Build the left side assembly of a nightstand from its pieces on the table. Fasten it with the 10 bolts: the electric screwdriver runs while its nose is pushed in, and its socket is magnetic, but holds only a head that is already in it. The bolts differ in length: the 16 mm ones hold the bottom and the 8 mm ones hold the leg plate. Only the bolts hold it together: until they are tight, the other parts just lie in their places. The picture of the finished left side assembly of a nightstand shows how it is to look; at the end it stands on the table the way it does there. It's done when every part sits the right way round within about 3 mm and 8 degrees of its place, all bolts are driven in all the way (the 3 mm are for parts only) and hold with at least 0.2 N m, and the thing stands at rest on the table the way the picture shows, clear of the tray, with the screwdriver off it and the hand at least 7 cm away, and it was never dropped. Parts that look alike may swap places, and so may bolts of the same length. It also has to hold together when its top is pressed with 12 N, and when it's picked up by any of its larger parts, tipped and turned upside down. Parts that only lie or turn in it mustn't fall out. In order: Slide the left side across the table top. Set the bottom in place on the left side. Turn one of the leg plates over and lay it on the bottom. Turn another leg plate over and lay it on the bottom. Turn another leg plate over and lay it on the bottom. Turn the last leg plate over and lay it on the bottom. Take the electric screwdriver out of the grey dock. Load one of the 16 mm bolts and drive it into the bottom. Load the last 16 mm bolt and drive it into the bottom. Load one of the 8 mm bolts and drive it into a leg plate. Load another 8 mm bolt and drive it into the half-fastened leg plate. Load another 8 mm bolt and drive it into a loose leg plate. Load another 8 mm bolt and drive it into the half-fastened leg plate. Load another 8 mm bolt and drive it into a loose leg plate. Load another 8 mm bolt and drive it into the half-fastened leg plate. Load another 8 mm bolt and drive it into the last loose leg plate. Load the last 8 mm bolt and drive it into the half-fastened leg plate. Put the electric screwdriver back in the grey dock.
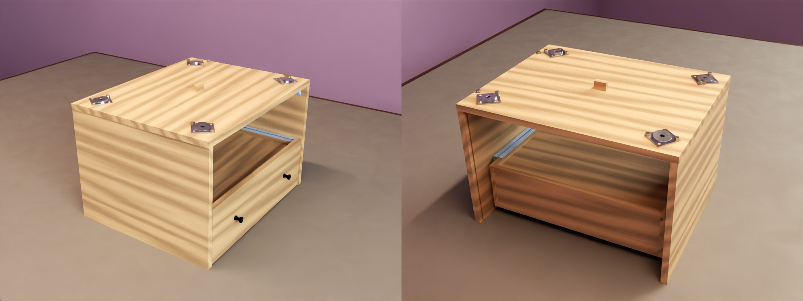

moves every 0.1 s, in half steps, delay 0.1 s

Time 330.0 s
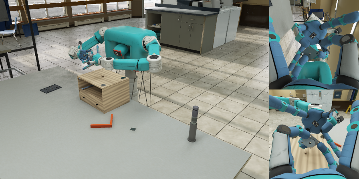C525 R421620646572499431452572449025t500480611i587500616m500519611r413500616e368643750 L420620646428501570450429450040t500526612i596500609m500473611r407500611e530615599

Rr498500498 Lt500496500m500505500
Lt500497500m500505500
Rr498500499 Lt500497500
Ri501500499 Lt500497500
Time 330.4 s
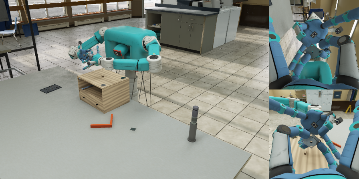C525 R421620646572499430452571449025t500480611i591500613m500518611r410500613e368642750 L420620647429501570450429450027t500521611i596500609m500480610r406500611e530615599

Lt500501500m500500501
Ri501500499m500499500r499500499 Lt500498499i499500501m500504499r499500499
Li497500503r501500501
Lt500498499i495500504m500504499r503500502
Rr498500498 Lt500498499i495500504m500503499r503500502
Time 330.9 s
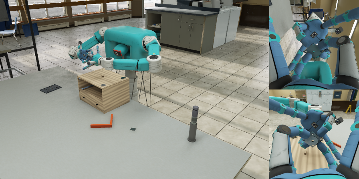C525 R421620646572499431452572449025t500480611i592500612m500518611r408500612e368642750 L420620647429501570450429450020t500518611i595500610m500484610r407500612e530615599

hold
Li496500503r505500503
Lm500503499r505500504
Li497500502r506500504
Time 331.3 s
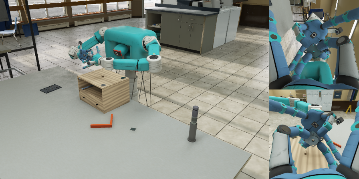C525 R421620646572499431452572449025t500480611i592500612m500518611r409500613e368642750 L420620647429501570450429450019t500517610i590500614m500485609r411500614e530615599

Lr504500502
Li498500501r500500499
Li498500501r501500500
Ri501500500m500498499 Li498500501m500503500
Rt500504498i500500501m500494497 Li497500502
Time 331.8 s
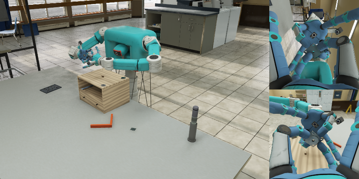C525 R421620646572499431452572449025t500480611i592500612m500519611r409500613e368643750 L420620647429501570450429450018t500517610i585500617m500486609r416500617e530615599

Ri497500502r498500498 Li498500501
Ri498500502m500493497r499500499 Lt500499500i499500500m500501500r499500500
Ri497500502m500492496r499500499 Li502500499r498500499
Ri497500502m500494497 Li504500498m500500501r496500498
Ri498500501 Lt500500501i505500497m500499501r495500497
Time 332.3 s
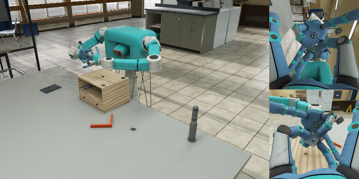C525 R421620646572499431452572449024t500481611i591500613m500518611r411500615e368643750 L420620647429501570450429450016t500516610i584500618m500487610r416500617e530615599

Ri498500501 Li505500497r495500497
Li505500497r496500497
Rm500494497 Li504500497r497500497
Rt500504498i499500501m500492496r498500498 Lt500502500i503500498m500496501r497500497
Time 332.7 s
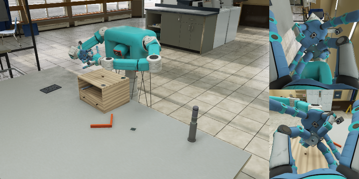C525 R421620646572499431452572449023t500481610i587500615m500518611r412500615e368643750 L420620647429501570450429450016t500517611i590500614m500487610r410500614e530615599

Ri498500502r498500499 Lt500506501i503500497m500491501r495500496
Rt500505497i496500502m500491495r499500499 Lt500509500i503500497m500488501r495500496
Rt500506497i496500502m500490494r499500499 Lt500507500i504500496m500488502r496500497
Rt500507496i497500502m500489493r501500500 Lt500504500m500487503
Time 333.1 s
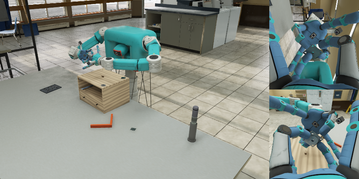C525 R422620646572499431452572449023t500481611i586500616m500518611r412500615e369643750 L420620647428501570450429450022t500520611i592500612m500485609r406500611e530615599

Ri497500502m500488493r504500503 Lm500487503
Rt500508495i496500502m500487492r506500504 Lm500487504
Ri496500502m500486492 Lm500486504
Ri496500502r502500501 Lm500486505
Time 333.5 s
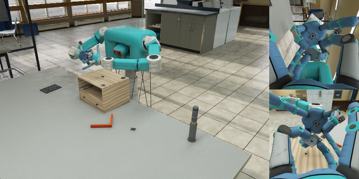C525 R422620646572499431452572449023t500481611i581500619m500518611r414500617e369643750 L420619646428500570451429450033t500526611i596500609m500479608r403500608e530615599

Ri496500502r502500501 Lm500485505
Rr503500501 Lm500485505
Rr503500502 Lm500484506
Rt500509495r503500502 Lm500483506
Rr503500501 Lm500483506
Rr501500500 Lm500482506
Lm500482506
Rm500486491r502500501 Lm500481507
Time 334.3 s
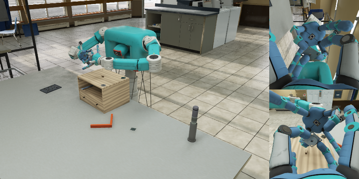C525 R422621646572499431452572449023t500481611i576500622m500518611r422500621e369643750 L420619646428500570451429450036t500526611i596500608m500477609r403500608e530615599

Lm500481507
Rr503500501 Lm500480507
R499490498i499500500 Lm500480506
Lm500480506
Lm500479506
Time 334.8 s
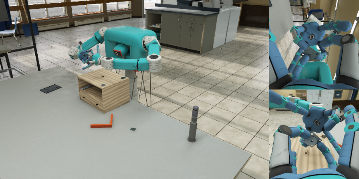C525 R422621646572499431452572449023t500481611i576500622m500517611r425500622e369643751 L420619646428500570451429450037t500526611i596500608m500476610r403500608e530615599

hold
Lm500479506
Lm500478506
hold
Rt500509494
Lm500478506
hold
Lm500478506
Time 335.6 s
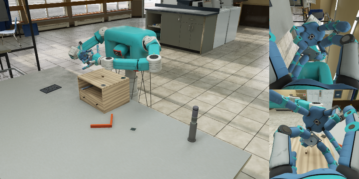C525 R422621646572499431452572449023t500481611i575500622m500518611r425500622e369643751 L420619646428500570451429450038t500526611i596500608m500475610r403500608e530615599

Lm500477506
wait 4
Rm500487492 Lm500477507
hold
hold
hold
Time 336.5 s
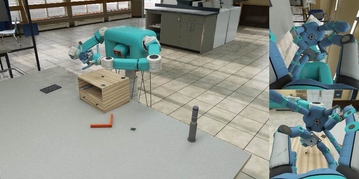C525 R422621646572499431452572449023t500481611i575500622m500518611r425500622e369643751 L420619646428500569451429450039t500526611i596500608m500474611r403500608e530615599

Lm500477506
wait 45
Rm500487493 Lm500478506
hold
hold
hold
hold
hold
hold
hold
hold
hold
hold
hold
hold
Rt500508495m500489494
Rt500503498m500495498
Rt500499500m500501500
Rt500498500m500502500
Rt500496500m500504500
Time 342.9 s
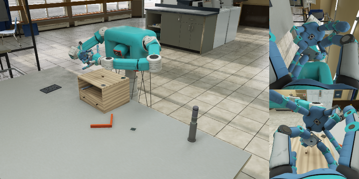C525 R422621646572499431452572449023t500481611i575500622m500518611r425500622e368643751 L420619646428501569451429450039t500526611i596500608m500474611r403500608e530615599

Rt500496500i501500499m500505500r499500499
Rt500495500i511500494m500507500r490500495 Lm500498500
Rt500496500i515500492r486500492 Lm500508498
Rr488500493 Lm500518496
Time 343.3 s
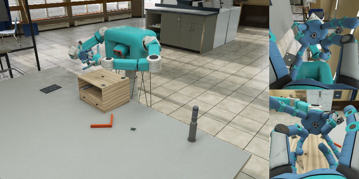C525 R422620646572499431452572449033t500476611i577500620m500523611r423500621e368643750 L420620647429501570450429450059t500526611i596500608m500453617r403500608e530615599

Ri511500493r490500493 Lm500518495
Ri508500494r493500495 Lt500501501
Rr494500496
Rr496500497 Lm500503499
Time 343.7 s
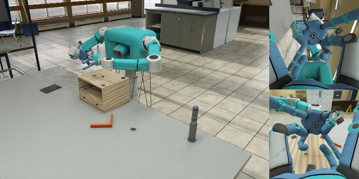C525 R422620646572499431452572449039t500474611i593500611m500526611r409500612e368643750 L420620647429501570450429450042t500526612i596500608m500471612r403500608e530615599

Rr497500498 Lt500499499
Ri501500499 Lt500499499
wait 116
L503496500
R496496505 L506496498
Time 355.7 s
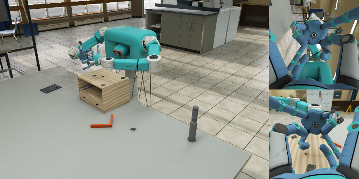C525 R422620646572499431452572449039t500474611i595500610m500526611r404500609e368643750 L420620647429501570450429450039t500526611i596500608m500474612r403500608e530615599

R493496510 L512496493
R488496517504500499500 L521496484
R483496520510500500500 L531498472
R482498523523502500500 L545502456
